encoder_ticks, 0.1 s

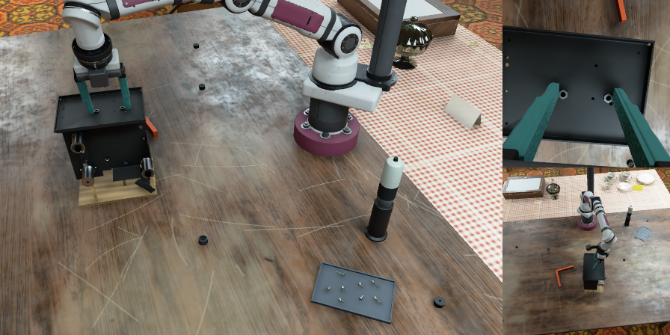R joints 38 55 39 -51 110 -111, 375 -376 218, -22 -16 -96, -61 79 1, 64. Camera 1024 250 795, -68 -31 -66, -42 91 1
2482,2670,2490,1469,3301,780,64

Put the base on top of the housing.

2483,2666,2501,1475,3289,789,54
